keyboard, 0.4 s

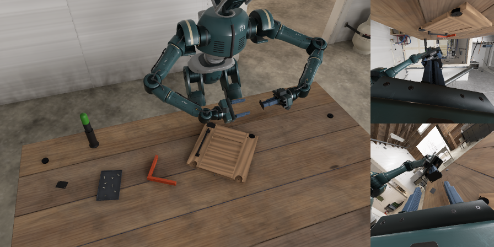R 297 935 983, 95 -1 30, 27 44 -85, 58. L 399 941 1008, -94 20 -28, 23 -26 -94, 4. Base. Camera 1847, 0 73 68, 100 0 0

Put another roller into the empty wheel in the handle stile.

L> a35 r4 s6 i8 q1 j12 x4
